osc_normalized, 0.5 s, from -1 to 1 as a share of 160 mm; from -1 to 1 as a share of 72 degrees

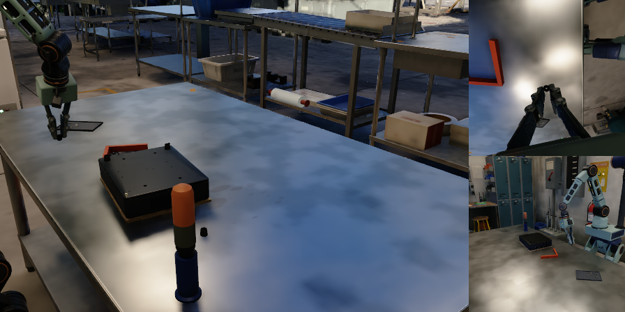R 402 17 99, 1 39 -92, -100 3 1, 14. Base. Camera 83 -1298 532, 55 74 -38, 80 -59 -1

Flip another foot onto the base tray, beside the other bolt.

[0.061, -0.687, 0.078, -0.174, 0.014, -0.042, 0.88, 0.000, 0.000, 0.000]
